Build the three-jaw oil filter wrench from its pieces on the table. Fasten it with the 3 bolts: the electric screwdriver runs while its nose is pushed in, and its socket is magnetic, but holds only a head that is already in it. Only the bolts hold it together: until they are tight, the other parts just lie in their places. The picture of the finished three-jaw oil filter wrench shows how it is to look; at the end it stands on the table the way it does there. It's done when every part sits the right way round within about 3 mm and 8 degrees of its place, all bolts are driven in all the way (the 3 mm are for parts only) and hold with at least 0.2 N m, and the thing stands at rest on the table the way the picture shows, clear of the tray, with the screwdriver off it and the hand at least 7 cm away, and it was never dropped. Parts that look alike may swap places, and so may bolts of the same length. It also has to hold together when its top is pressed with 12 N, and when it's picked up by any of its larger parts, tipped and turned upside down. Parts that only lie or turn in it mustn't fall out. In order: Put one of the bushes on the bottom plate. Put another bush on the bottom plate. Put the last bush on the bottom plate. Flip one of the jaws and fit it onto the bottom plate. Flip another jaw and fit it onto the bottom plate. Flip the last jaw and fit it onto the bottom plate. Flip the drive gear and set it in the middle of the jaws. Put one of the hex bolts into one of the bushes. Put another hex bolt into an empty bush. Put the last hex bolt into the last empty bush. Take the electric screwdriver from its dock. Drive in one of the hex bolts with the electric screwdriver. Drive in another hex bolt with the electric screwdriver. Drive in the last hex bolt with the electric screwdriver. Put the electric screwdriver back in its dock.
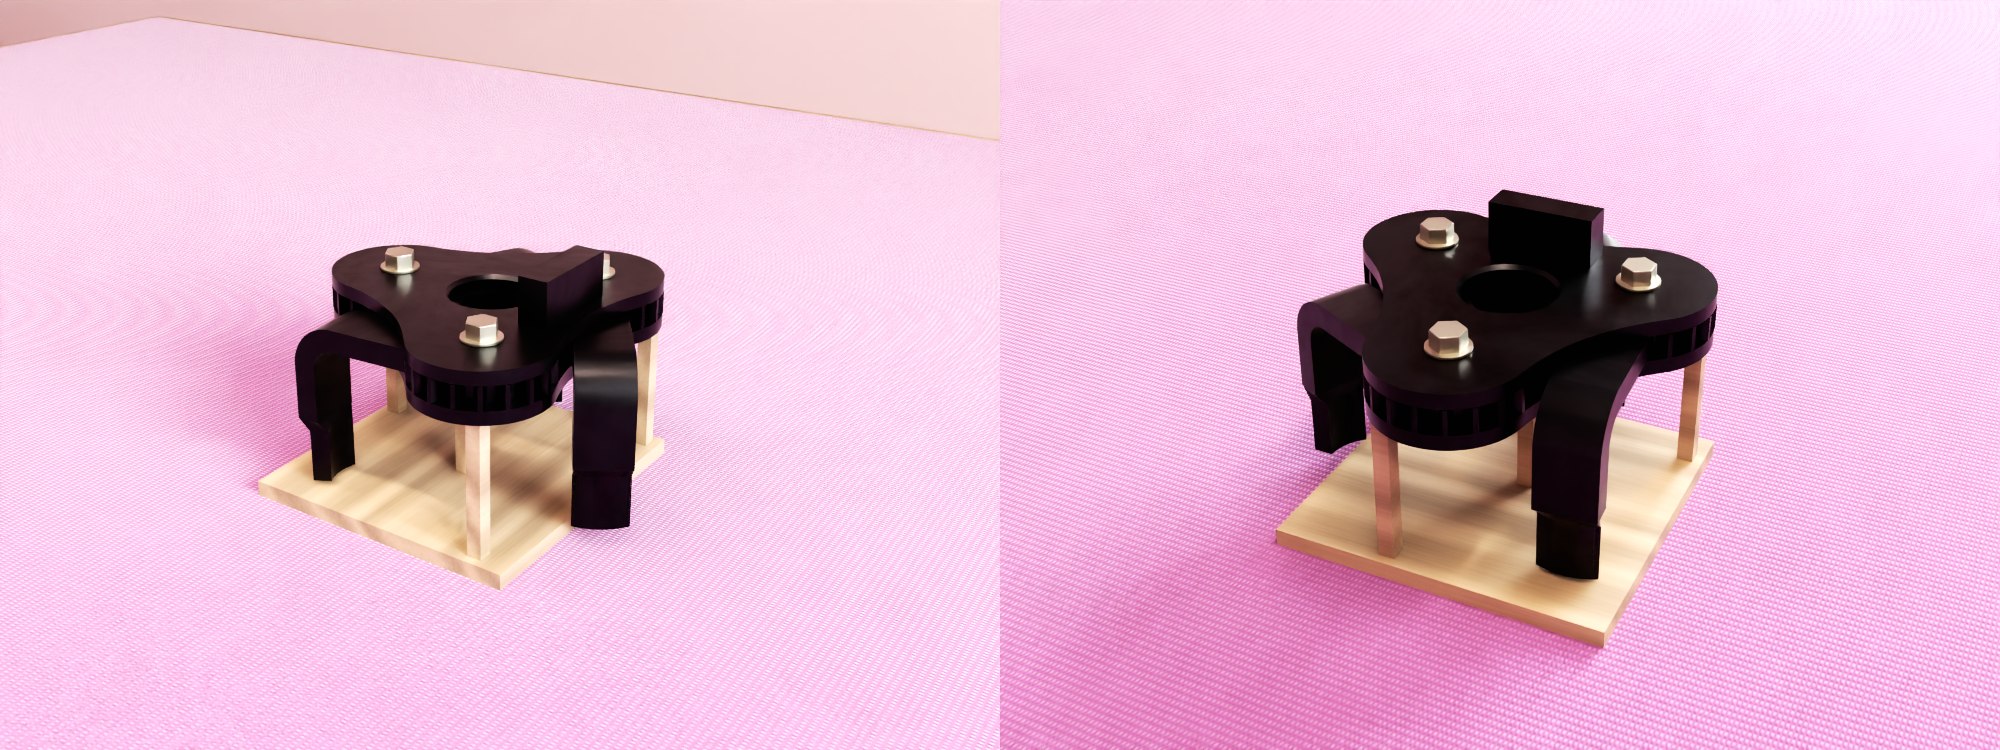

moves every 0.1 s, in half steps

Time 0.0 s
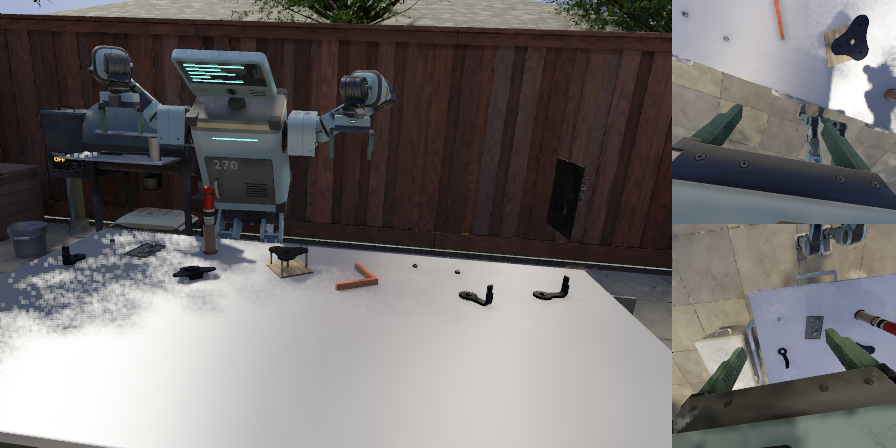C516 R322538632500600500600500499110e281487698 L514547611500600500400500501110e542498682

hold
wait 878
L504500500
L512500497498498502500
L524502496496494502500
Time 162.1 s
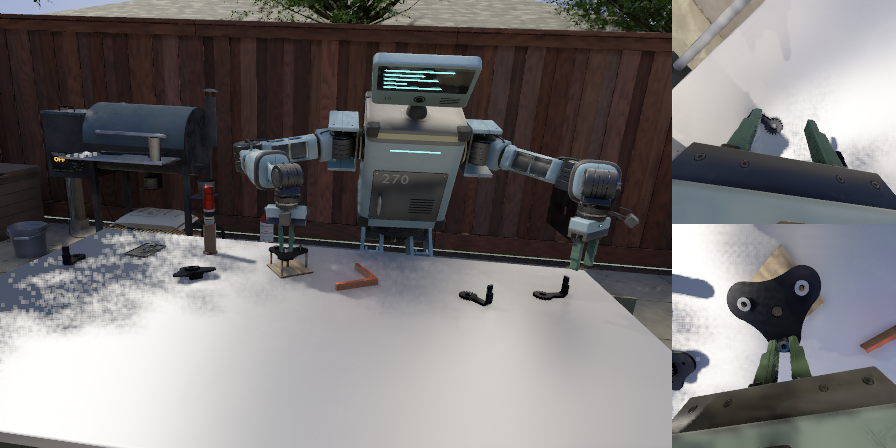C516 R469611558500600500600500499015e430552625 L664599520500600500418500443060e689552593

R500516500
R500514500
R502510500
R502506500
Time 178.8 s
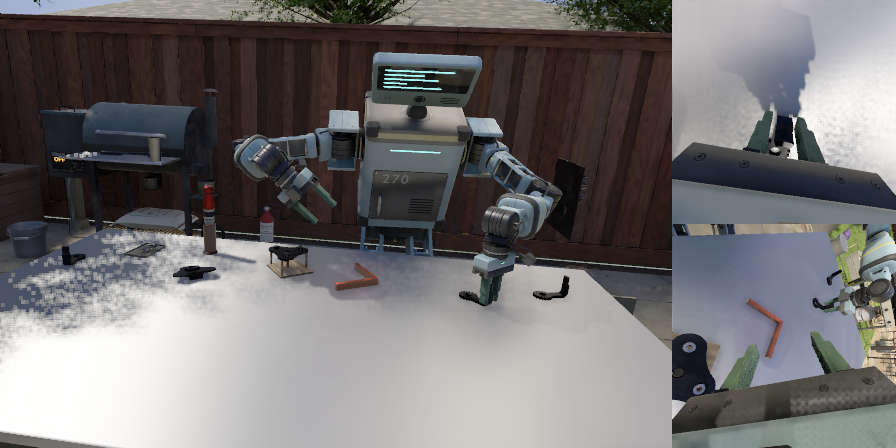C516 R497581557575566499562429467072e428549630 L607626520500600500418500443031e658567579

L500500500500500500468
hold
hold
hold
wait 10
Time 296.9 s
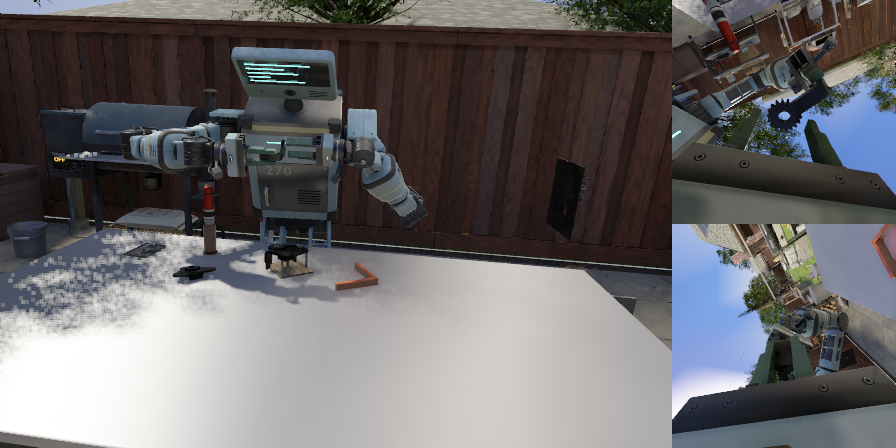C516 R461542559600500500500597526020e346544607 L466537575400499500500442418061e566588613

L478500500
L484500499502500500503
L490500499
L496500500500500500497
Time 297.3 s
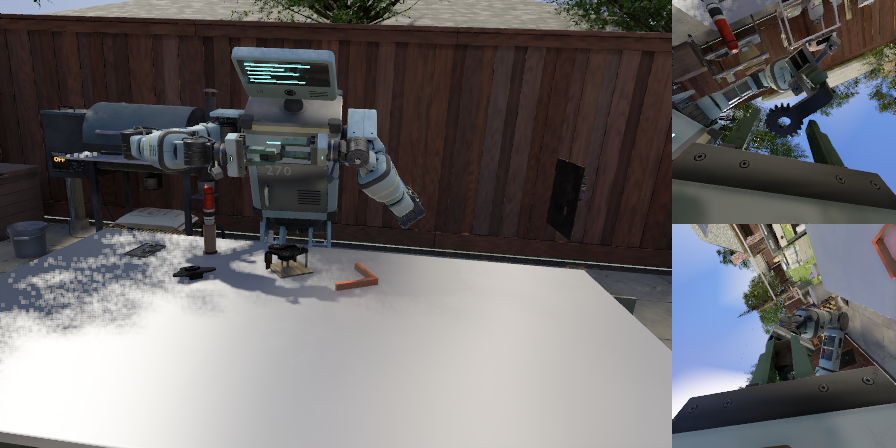C516 R461542559600500500500597526020e346544607 L463537575400499500500443418061e564588611

L500500500
L502500500500500500460
L500500500500500500460
L500500500500500500490
L500500500500500500490
L500500500500500500490
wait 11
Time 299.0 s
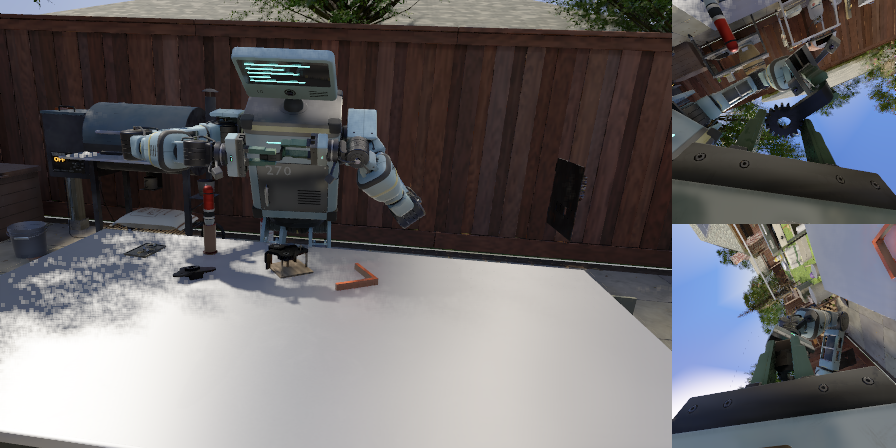C516 R461542559600500500500597526020e346544607 L463537575400499500500443418049e564588611

R502500500500500500514
hold
R500500500
hold
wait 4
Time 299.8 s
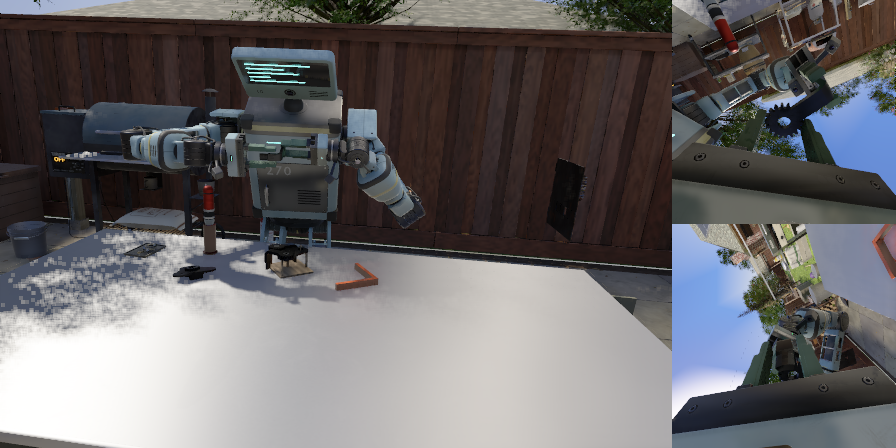C516 R461542559600500500500597526034e346544607 L463537575400500500500443418049e564588611

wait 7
R494500501
R484500499e491494511
R464500499
R446500499
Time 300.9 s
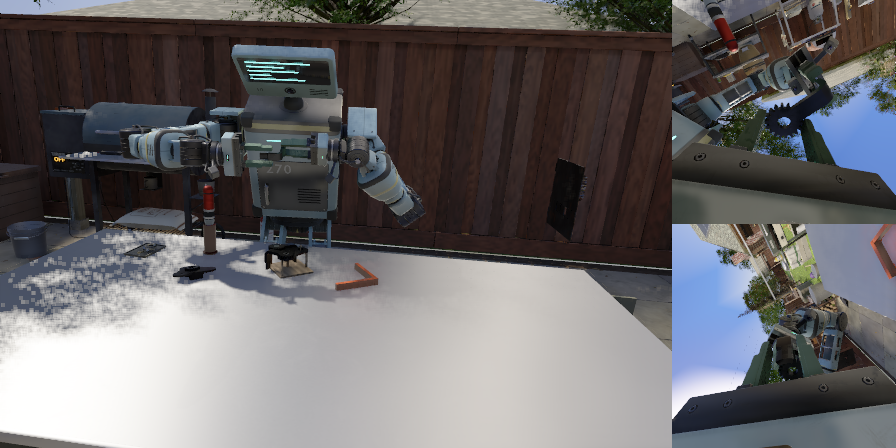C516 R458541559600500499500597526034e343543609 L463537575400499500500443418049e564587612

R434506500 L500506500500500496500
R430504500 L502508500499500494500
R432520498498500502500 L504516500499500488500
R438538498495502507505 L504522500498500482500
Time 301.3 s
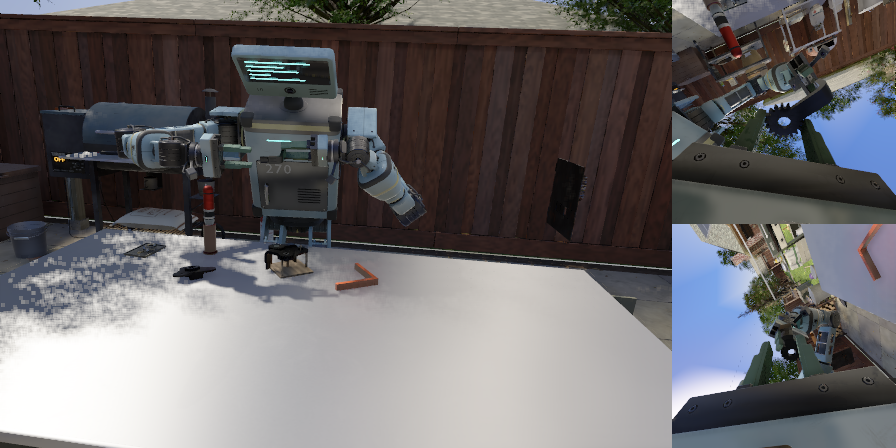C516 R443544559600501499500597525034e336544617 L464539575400505500497443418049e565586612

R451548496486502521500 L506532499497500472500
R463552495475502538504 L508544499497500466500
R467552495468500549500 L512554499496502458500
R467556495469498551504e493452507 L514562499495502450500
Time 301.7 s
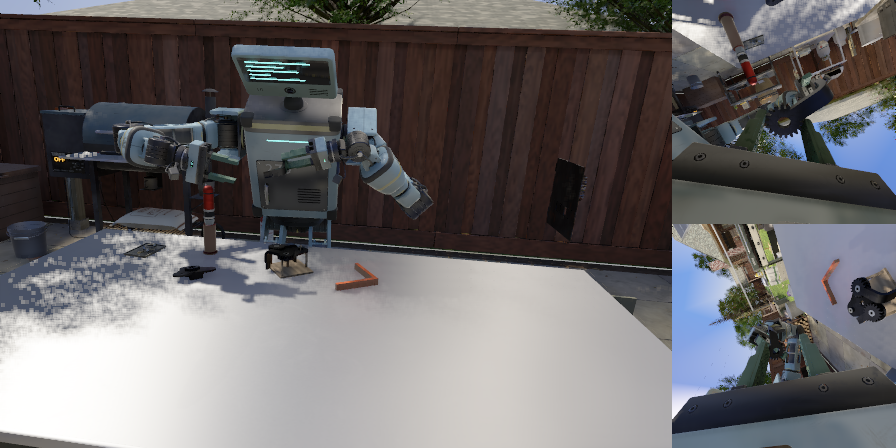C516 R434555558597525496476597509043e333539621 L465549575405530500482444419049e569578609

R463560491471496551500 L514566499495502446500e505452471
R459564490471494551504e500466502 L518568498495502442500
R459562490471490551500 L520564498495502442500e491444473
R459580492477488552504 L520578500499502440500
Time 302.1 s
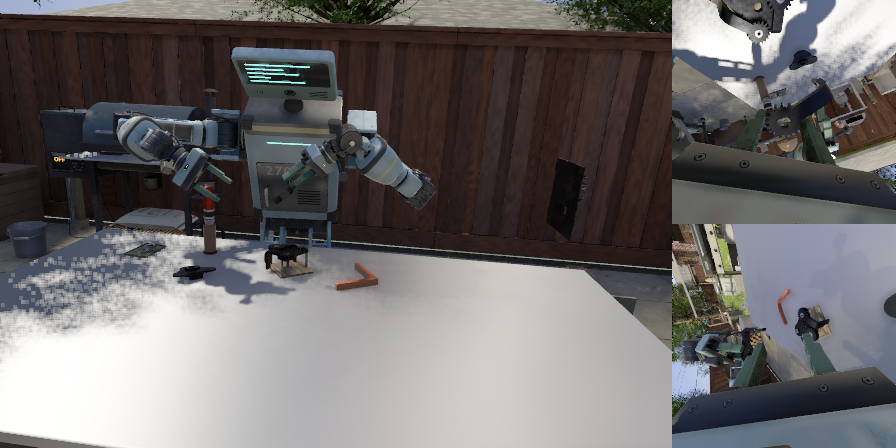C516 R425570556581558491442580488051e333531621 L469564575426567501459455421049e569569602

R459564488475486551500 L520562498495504442500
R455574492479484552504 L522566498497504442500
R455566492481482552500 L522556498497504442500
R455566490483480554504 L520554500497504442500
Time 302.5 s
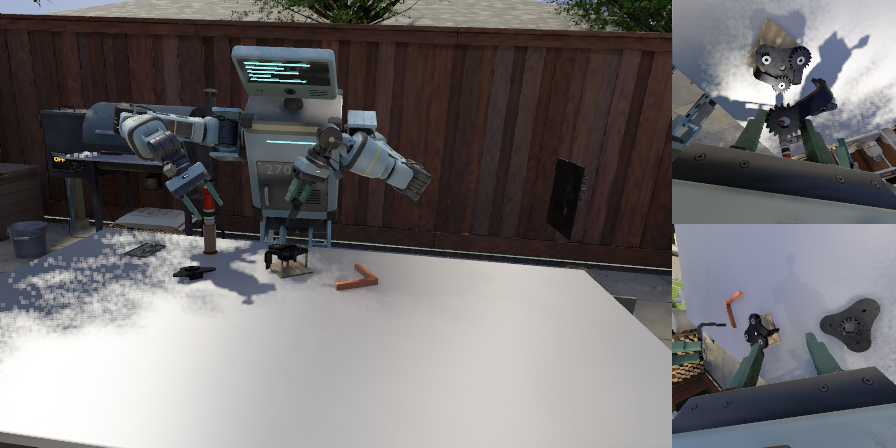C516 R415584554556582488419550467059e336526619 L473578574461592500441475423049e562560595

R455566490485478554500 L518546500497504446500e449462469
R455562492489478551500 L516538499499504450500e455450472
R459554494492482545500 L514538499499502464500e472454482
R466544497494484539503 L512542501498502480500e491470493
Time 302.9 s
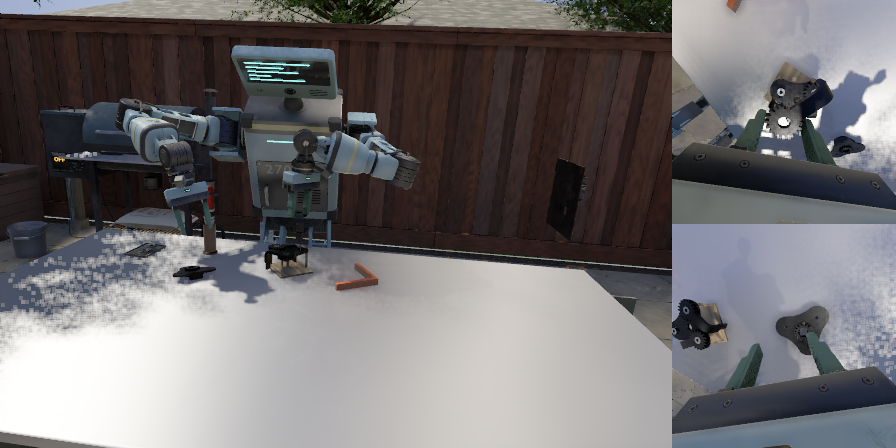C516 R406598552524596486414514451063e341522613 L477588574496600500434497425049e553551589

R478532498497488528500 L510550501499500490500
R488518499497492516500 L506554499
R494508499499496508500 L500558500
L500558500e505524506
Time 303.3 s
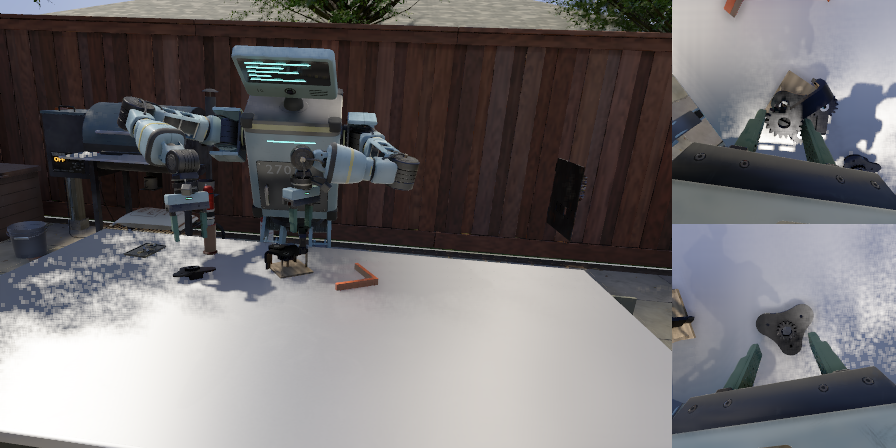C516 R402603551511598485417501445066e344522610 L478600574501600500434500425049e553554590

R500500500 L500550502
L500540502
L500530500
L500518498
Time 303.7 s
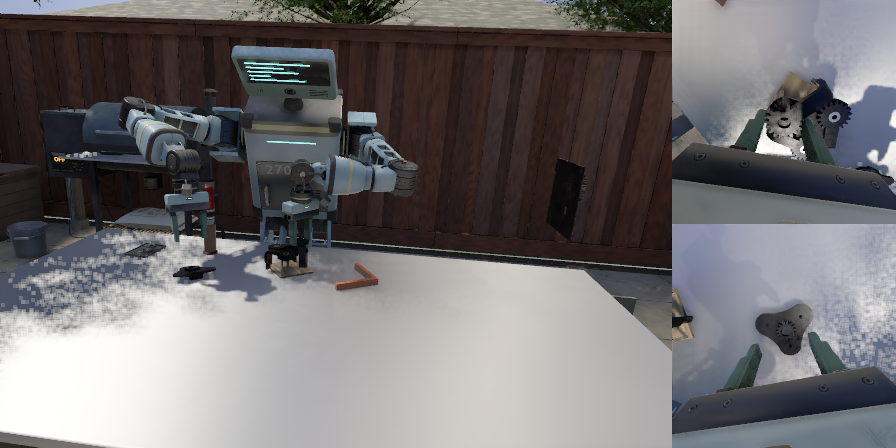C516 R402603551510598485416500445066e344522610 L478610574501600500434500425049e553558591

L498508498
L498502500
hold
hold
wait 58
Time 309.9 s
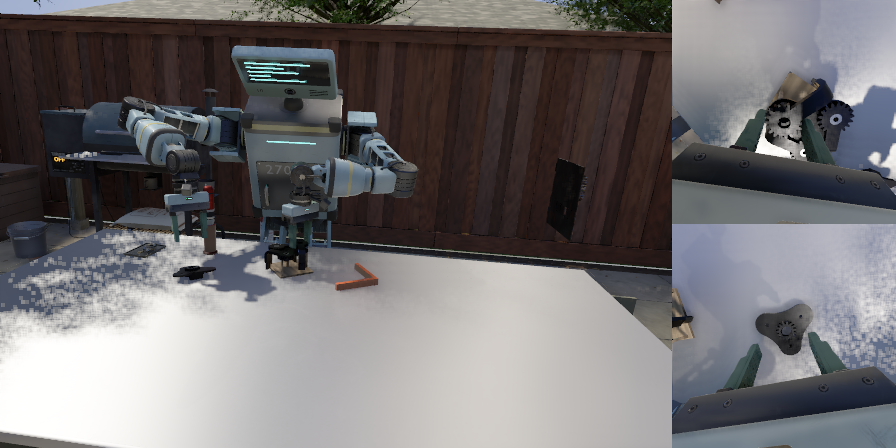C516 R402603551511598485416500445066e344522610 L478611574501600500434500425049e553559591

L500498500500502500500
L500500500500504500500
L500500500500504500500
L500502502500506502500
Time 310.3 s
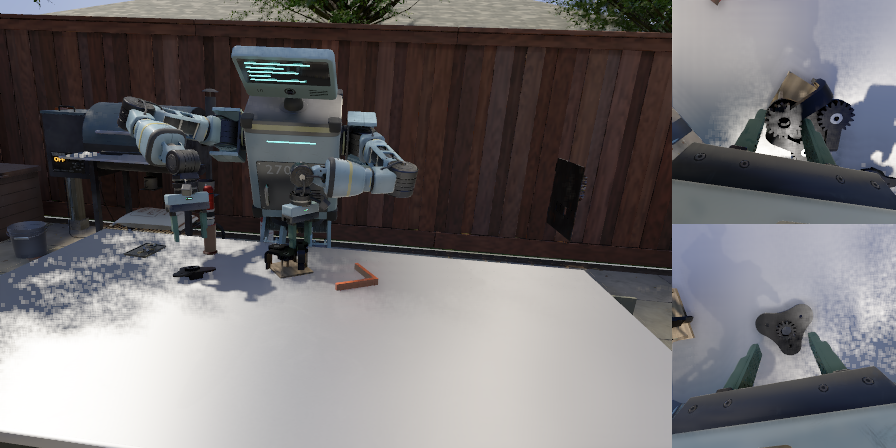C516 R402603551511598485416500445066e344522610 L478611574500600500432500427049e553559591

L500502502500506502500
L500500500498506500500
L500500500498506500500
L500502500500506500500
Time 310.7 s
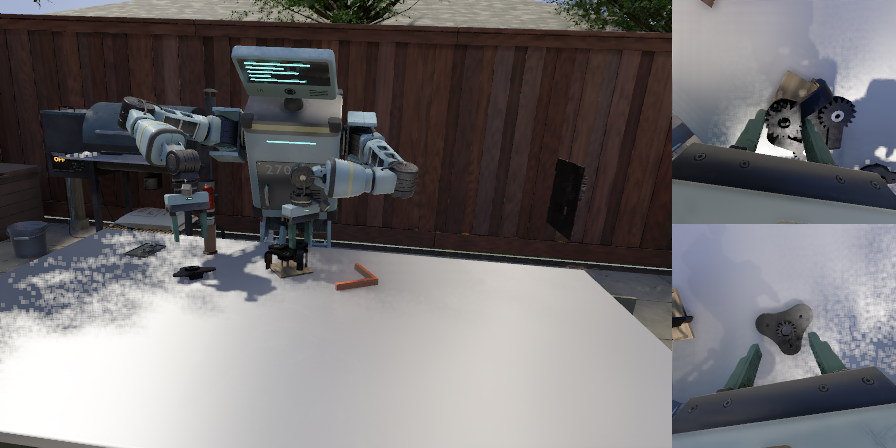C516 R402603551511598485416500445066e344522610 L478612574499600499429499430049e554559591

L500504500500504500500
L500504500
L500504500
L500506500
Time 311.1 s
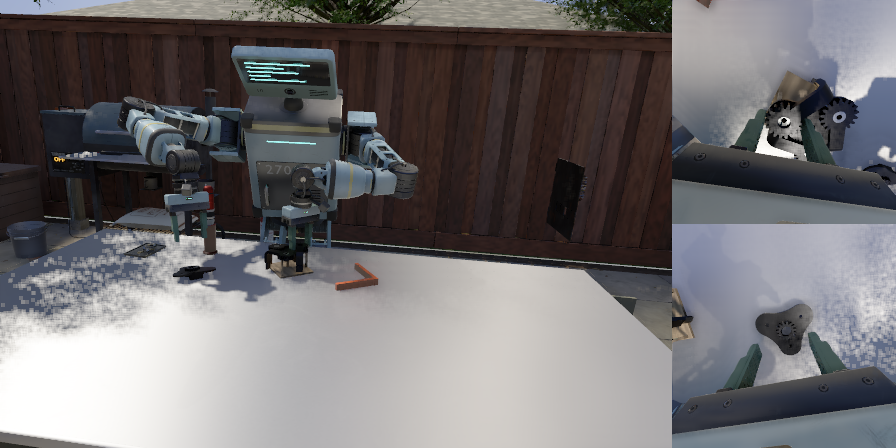C516 R402603551511598485416500445066e344522610 L478613574499600499428499431049e554560592

L500508500
L500508500
L500506500
hold
hold
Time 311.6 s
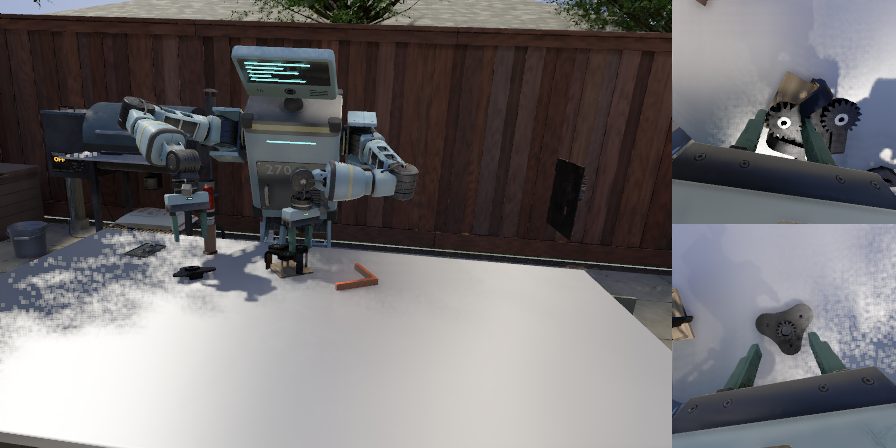C516 R402603551511598485416500445066e344522610 L478614574499600499428499431049e554561592

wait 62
L500500500500500498500
hold
hold
L500502498
hold
hold
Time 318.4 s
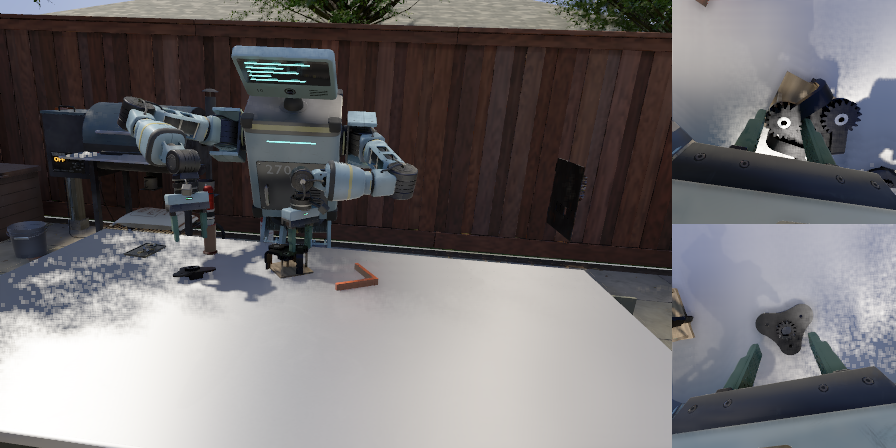C516 R402603551511598485416500445066e344522610 L478614574500600499428499431049e553560592

hold
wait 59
L500502498500500500514
L500502498500500500508
L500502500
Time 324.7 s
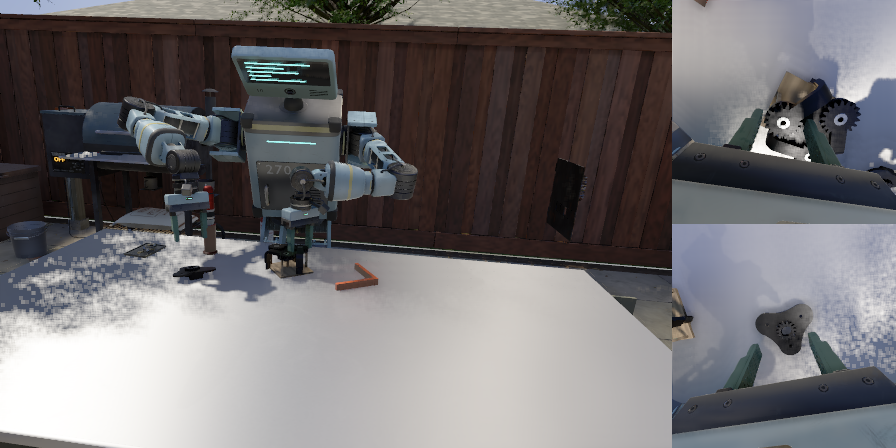C516 R402603551511598485416500445066e344522610 L478614574500600499428499431057e553560592

hold
hold
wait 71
R500504500 L500496500
R498510500 L502486500
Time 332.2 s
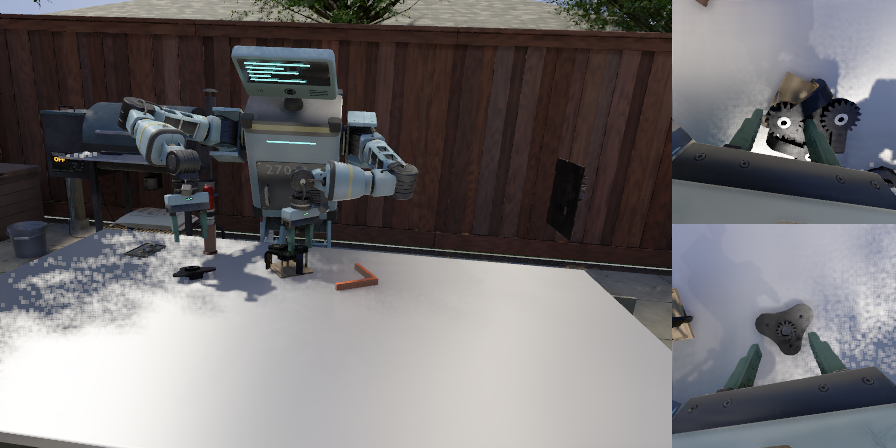C516 R402603551511598485416500445066e344522610 L478614574500600499428499431057e553560592

R498520502 L504470500
R496532504 L508452499
R496540504 L516438497501500506497e524466502
R496542504 L530432493499502516507
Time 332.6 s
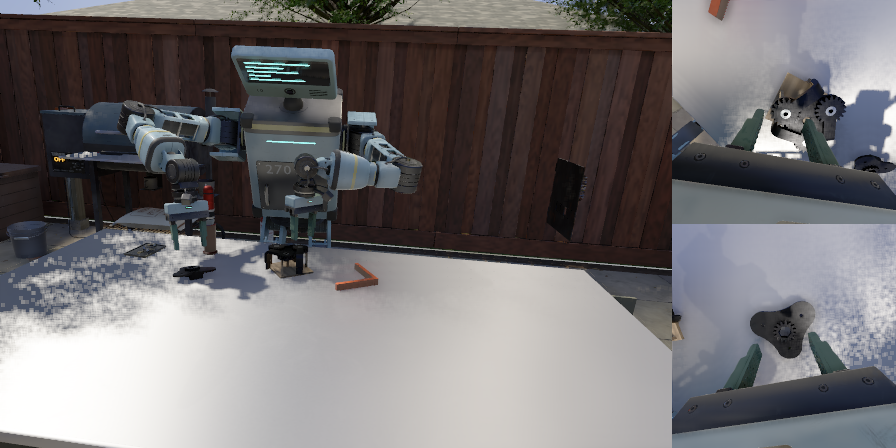C516 R401610552511598485416501445066e344525609 L480602574497600499428497431054e556556591

R498536502 L539432490501506532494
R498526502 L543436492500508546500
R498512500 L547434492499508554495
L555430491499508556500
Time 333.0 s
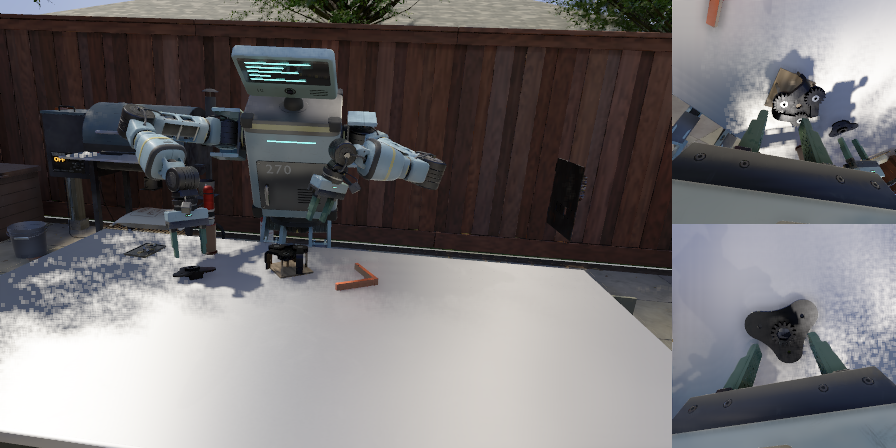C516 R401615552511598485416500445066e345527609 L491588572463593500429471435044e576554602

L559426489497508555494
L559424487497508553500
L553430487496506549497
L545442492496506543500
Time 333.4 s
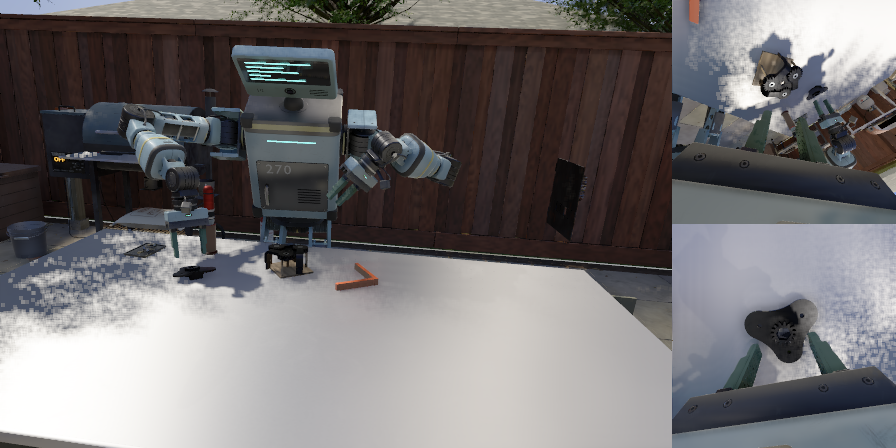C516 R401615552511598485416500445066e345527609 L503572569431572500442445440035e593555619

L536458495497504530500
L522472496500502520500e518494524
L510484497501502512500
L504494500
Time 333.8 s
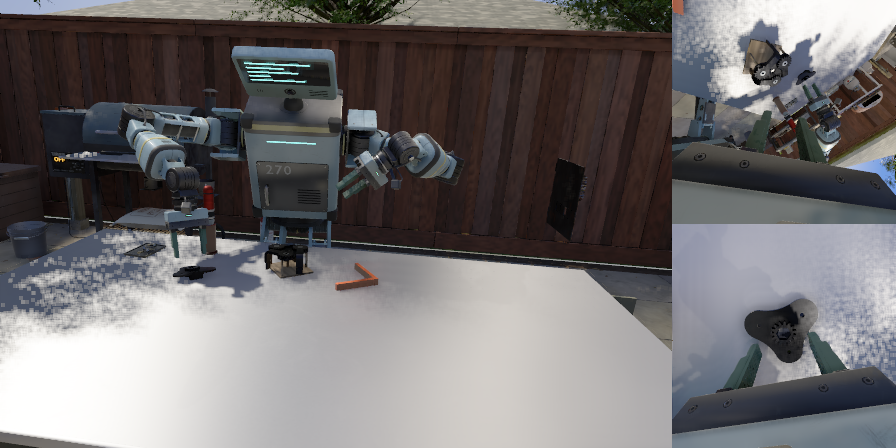C516 R401615553511598485416501445066e344528609 L507566569422562501449437442035e597554625

L502500500500500500503
hold
L500500500500500500496
hold
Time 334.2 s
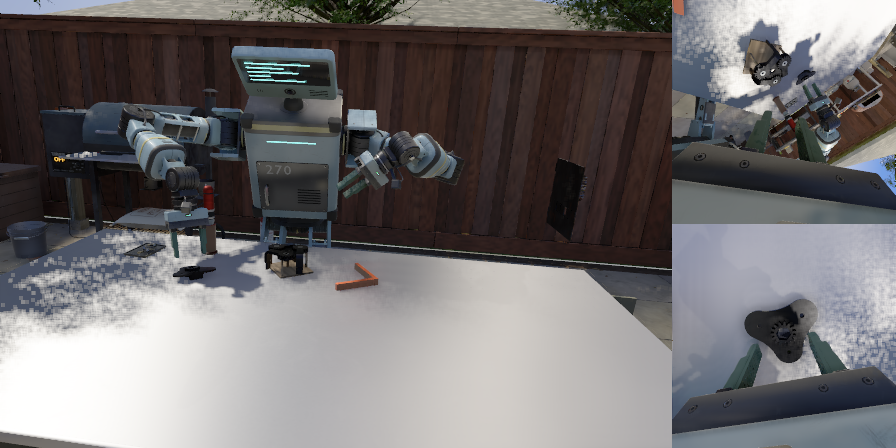C516 R401615553511598485416500445066e344528609 L507566569422562501449437442034e597554626

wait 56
R500502500500500500497
R502506500
R502512498500500500491
R502520498
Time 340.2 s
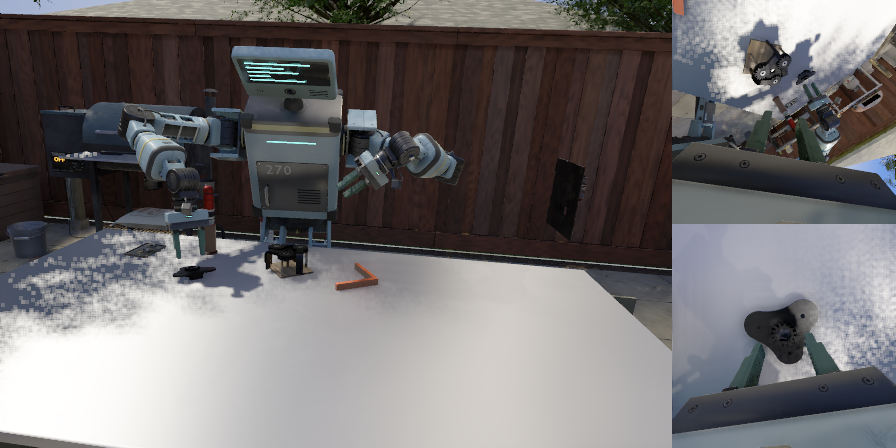C516 R401616552511598485416500445054e345528608 L507566569422562501449437442034e597554626

R504528498
R504532496
R503534494
R504526496
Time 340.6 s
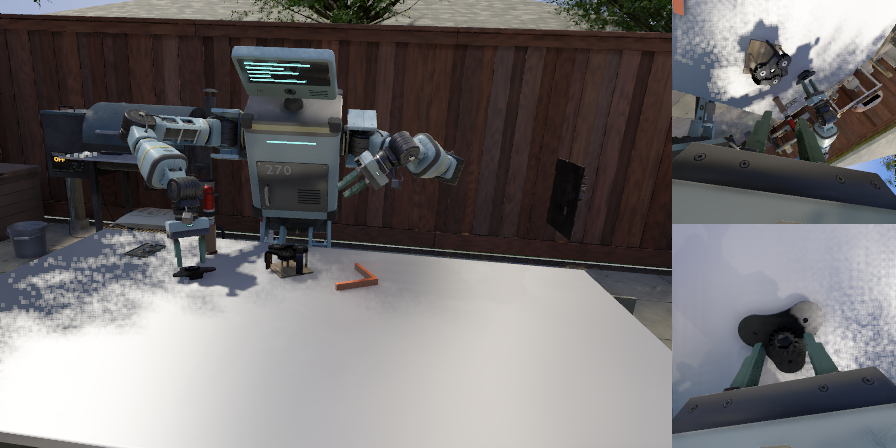C516 R402623551510598485416500445054e347532606 L507566569422562501449437442034e597554626

R502518498500500500503
R500508498
R500502500500500500495
R502500500500500500460
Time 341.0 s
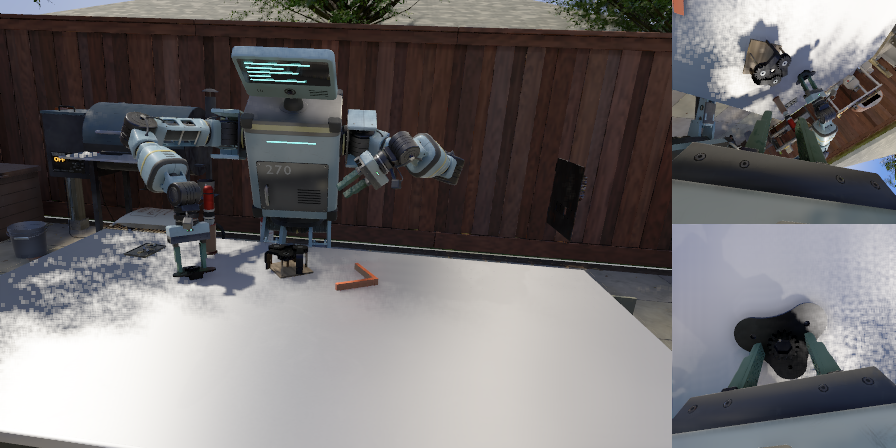C516 R402625551511598485416501445057e347533606 L507566569422562501449437442034e597554626

R500500500500500500460
R500500500500500500460
hold
R500500500500500500460
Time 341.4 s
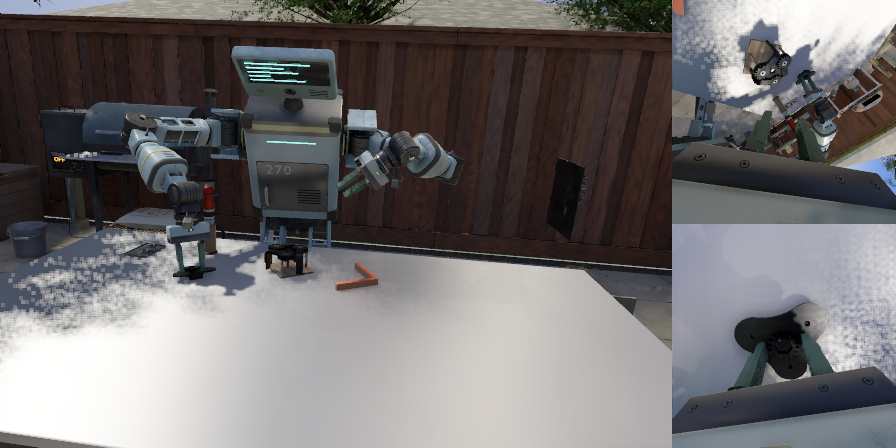C516 R402625551511598485416501445042e347533605 L507566569422562501449437442034e597554626

R500500500500500500490
R500500500500500500490
R500500500500500500490
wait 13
R500496500 L496498500
R500488500 L490492499499500506500
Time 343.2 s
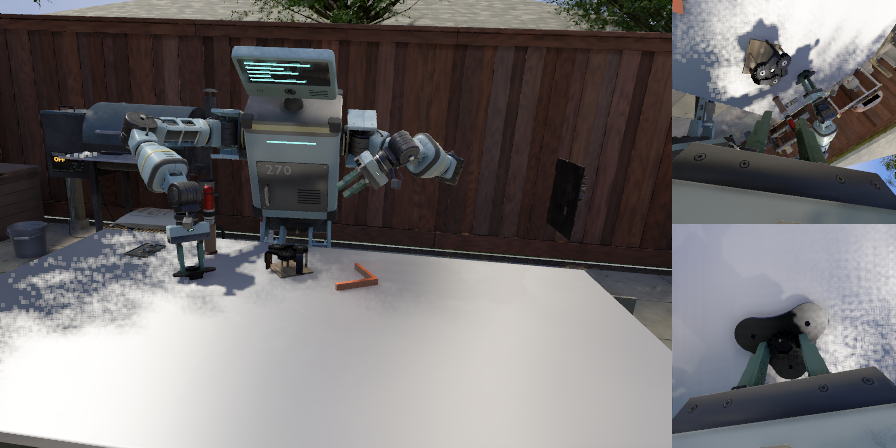C516 R402625551510598485416501445042e347533605 L507566569422562500449436442034e597554625

R502472500 L482480498497500514500
R502450498e495470509 L470464497498502522500
R506428501 L455448494497504532500
R516418505500498496500 L441436491494504543500
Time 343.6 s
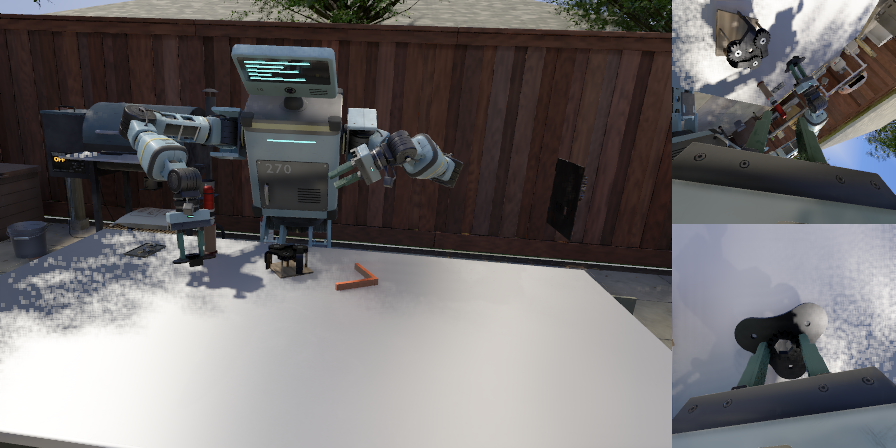C516 R403613551511598485417501445042e346528607 L499557567411545501462426444034e595556624

R529420511501494486500 L435430492493502551500
R543422512499488466500 L435426492493502555500
R552424515495484450500 L437432492493502551500
R558420519495482444500 L437442492494500541500
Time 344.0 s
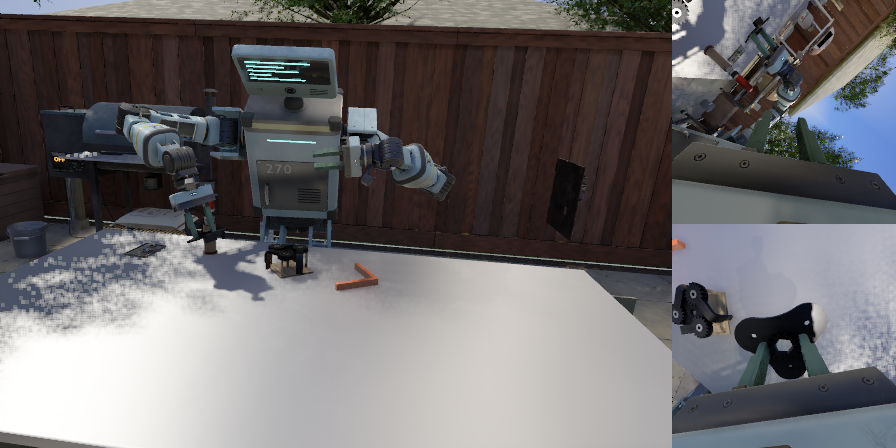C516 R413597554538591486425521437042e340527614 L485542565400510501491414449034e588566619

R562412520493480442500 L439452496497500528500
R568410524493480442500 L442470499499500514500
R569408526493482442500e480524524 L450484499
R569406526491484443500 L464494499
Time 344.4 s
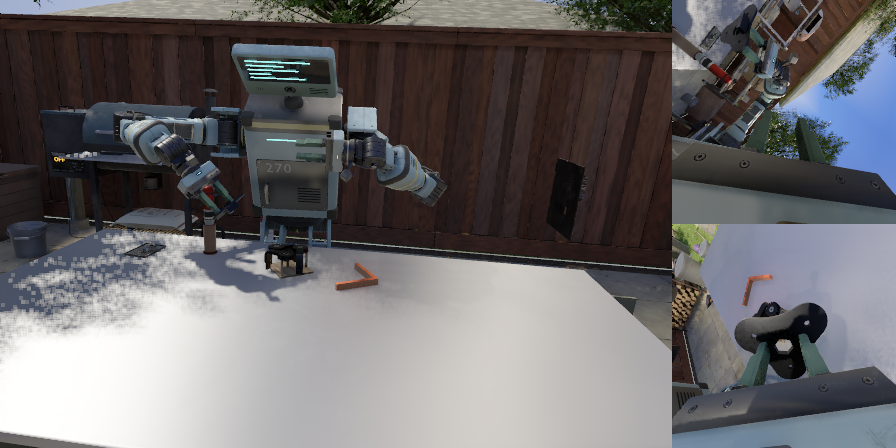C516 R427577560574567490449544426042e334532620 L473536565400500501499413450034e580569612

R566404524489486441500 L480498500
R564408524491486441500 L492504501500500500500
R564408522489486441500 L498498500
R560414523489488443500
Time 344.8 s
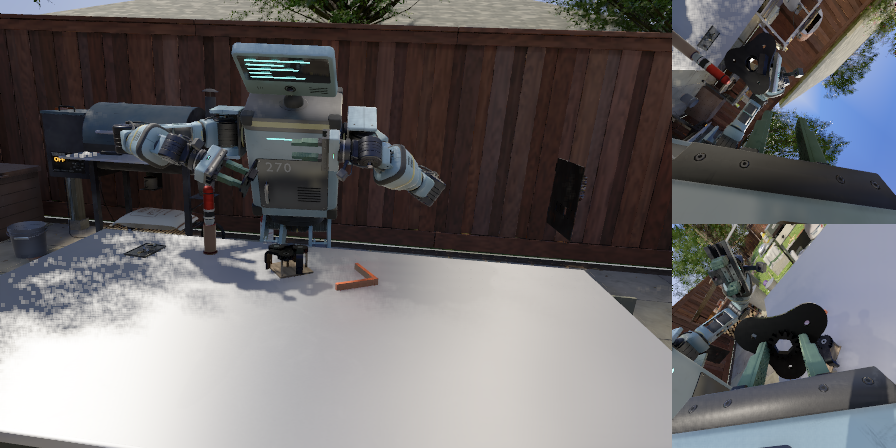C516 R442558565596529495479554418042e333541621 L471536565400500501499413450034e579569611

R556422519489490447500
R554430517492492455500e520548478
R558444515495494468500
R561464510497498484500
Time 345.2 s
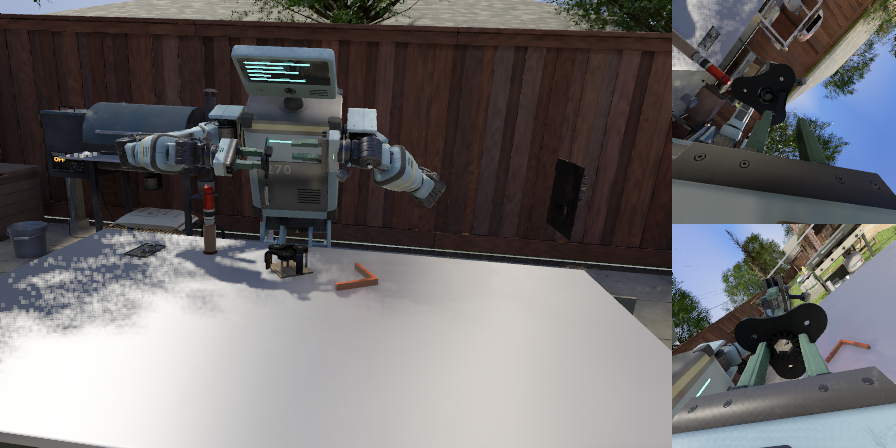C516 R454544568600501499499552415042e337551617 L471536565400500501499413450034e579570610

R555478507
R538494503
R522498500
R510498501
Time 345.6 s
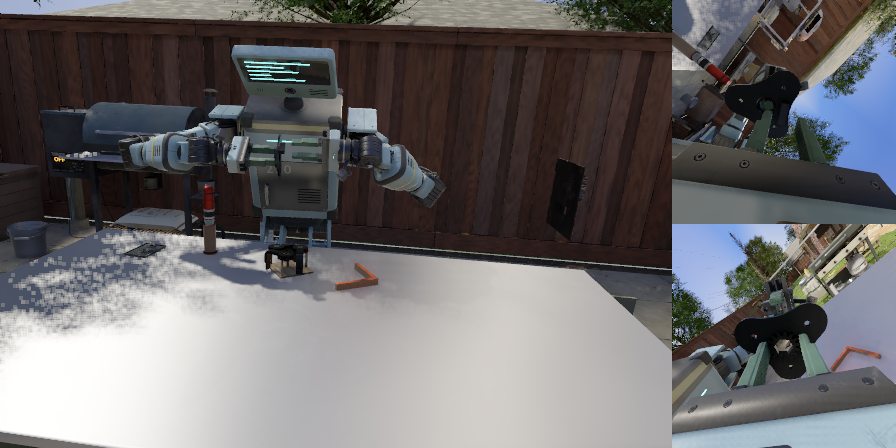C516 R461543569600500499499552414042e342551612 L472536565400500501499413450034e579569610

R502498502
hold
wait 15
L500500500500500500496
L496500500
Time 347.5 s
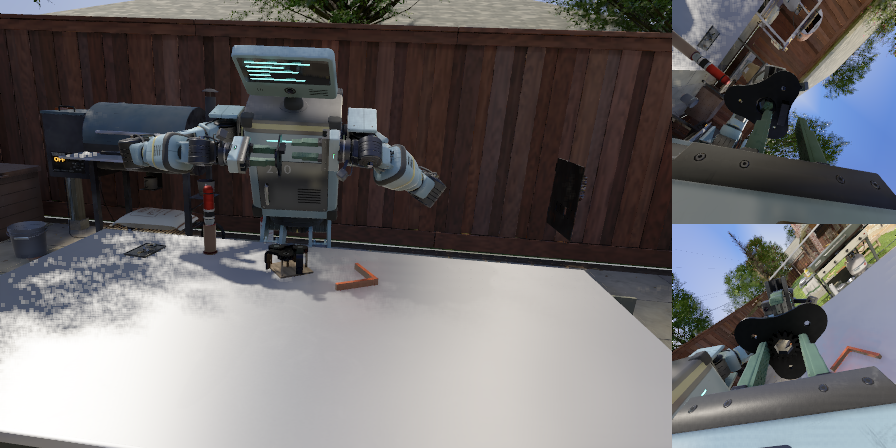C516 R461543569600500499499552414042e342551612 L472536565400500501499413450033e579569610

L490500501500500500491
L482500502500500502500
L476500504
L474500504
